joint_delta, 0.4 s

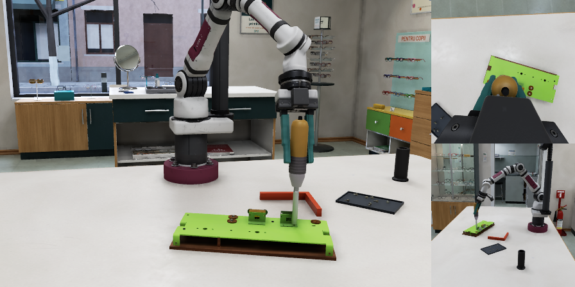R joints -19 33 88 -29 47 28, 509 130 177, 37 -7 -93, -17 -99 1, 35. Camera 1318 -231 385, -95 22 -20, 23 97 1

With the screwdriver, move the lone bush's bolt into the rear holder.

R501500504503492503466
